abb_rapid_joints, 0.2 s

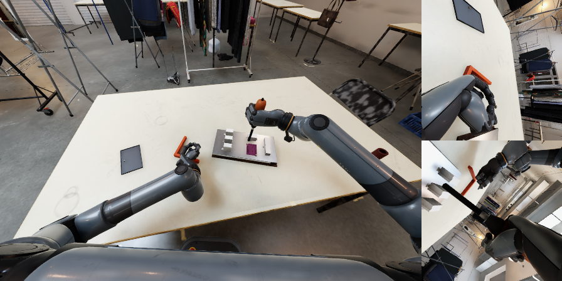R joints 12 61 -14 122 119 -24 -142, 597 -135 249, 93 36 -3, -36 93 -1, 0, tips 38 58 105, 24 37 70, 6 36 69, -13 33 63. L joints 12 39 -50 124 144 74 21, 524 87 94, 92 -37 9, -35 -72 60, 0, tips 17 -40 107, 24 -51 109, 6 -45 65, -13 -42 58. Torso joints 611. Base. Camera 127 3 601, 64 2 -77, 4 -100 0
T_ROB_R: MoveAbsJ [11.6,61.1,-14.2,121.6,119.5,-24.3,-142.3], vmax, fine, tool0;
T_ROB_R: g_MoveTo 0.0;
T_ROB_R: Set_thumb [37.6,58.3,105.1];
T_ROB_R: Set_index [24.1,37.4,69.5];
T_ROB_R: Set_middle [5.6,36.4,68.9];
T_ROB_R: Set_ring [-12.5,32.9,63.0];
T_ROB_L: MoveAbsJ [11.5,39.2,-50.3,124.3,143.6,73.7,20.6], vmax, fine, tool0;
T_ROB_L: g_MoveTo 0.0;
T_ROB_L: Set_thumb [17.2,-39.8,107.0];
T_ROB_L: Set_index [24.3,-50.9,108.6];
T_ROB_L: Set_middle [5.6,-44.8,64.7];
T_ROB_L: Set_ring [-13.4,-41.9,58.2];
Set_torso [611.1];
Set_base [0.0,0.0,0.0];

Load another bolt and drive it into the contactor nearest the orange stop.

T_ROB_R: MoveAbsJ [18.0,57.6,-18.5,120.3,120.2,-29.8,-142.4], vmax, fine, tool0;
T_ROB_R: Set_thumb [36.8,60.4,104.1];
T_ROB_R: Set_index [23.1,46.4,55.6];
T_ROB_R: Set_middle [8.6,45.4,57.9];
T_ROB_R: Set_ring [-10.5,44.0,53.3];
T_ROB_L: MoveAbsJ [11.5,39.3,-50.3,124.3,143.6,73.7,20.6], vmax, fine, tool0;
T_ROB_L: Set_thumb [18.1,-41.5,106.7];
T_ROB_L: Set_index [24.4,-47.8,106.6];
T_ROB_L: Set_middle [5.6,-44.3,65.2];
T_ROB_L: Set_ring [-13.2,-41.1,58.5];
Set_base [0.0,0.1,0.0];
